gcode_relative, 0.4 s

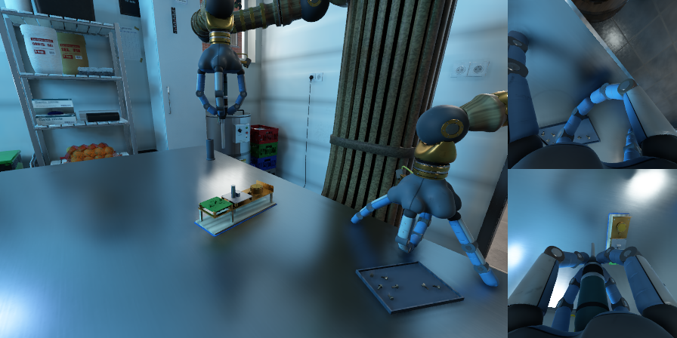R 582 -132 289, 0 1 -100, 58 82 1, 27, tips 0 -22 176, 23 0 175, 0 24 177, -24 0 176. L 374 368 3, 0 0 -100, -100 -2 0, 0, tips 0 9 162, 135 0 165, 0 -10 163, -136 0 166. Base. Camera 945 519 345, -57 -76 -32, -80 60 1

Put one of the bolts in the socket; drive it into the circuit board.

T1 G91 G1 X0.2 Y16.9 Z-6.2 A5.6 B1.2 C-6.2 S11.9
T2 G91 G1 X2.2 Y-0.3 Z30.7 A-0.7 B0.2 C0.0 S0.0
